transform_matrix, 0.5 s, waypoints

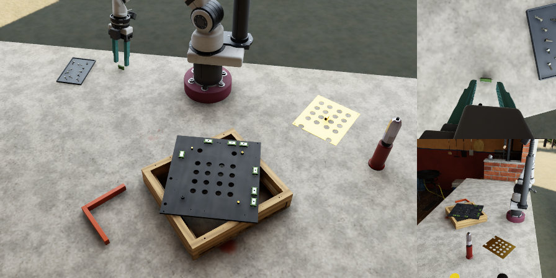R -70 -338 32, 20 -7 -98, -35 -94 0, 38. Camera 1135 170 966, -67 -10 -73, -15 99 0
matrix: 0.915 -0.351 0.197 -0.070 -0.344 -0.936 -0.070 -0.338 0.209 -0.004 -0.978 0.032; gripper: 0.038

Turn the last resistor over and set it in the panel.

matrix: 0.916 -0.345 0.203 -0.070 -0.339 -0.939 -0.067 -0.335 0.214 -0.007 -0.977 0.013
